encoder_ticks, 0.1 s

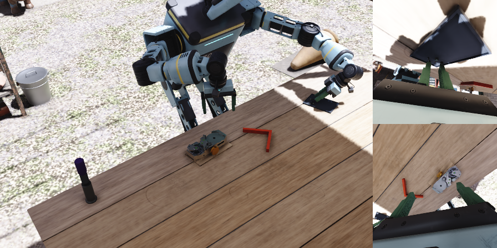R joints 136 47 -89 87 -80 103 71, 556 -302 267, 0 0 -100, -51 -86 0, 104. L joints 106 37 -89 46 121 -103 52, 544 311 35, -50 -46 -73, 68 -73 0, 20. Torso joints 361. Base. Camera 1667 -1123 1288, -68 40 -62, 57 82 -8
3598,2581,1035,3032,1141,3223,2861,104,3252,2465,1034,2566,3423,872,2645,20,361,0,0,2048

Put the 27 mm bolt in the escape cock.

3598,2580,1035,3032,1140,3223,2861,104,3246,2464,1036,2562,3422,877,2644,15,361,0,0,2048
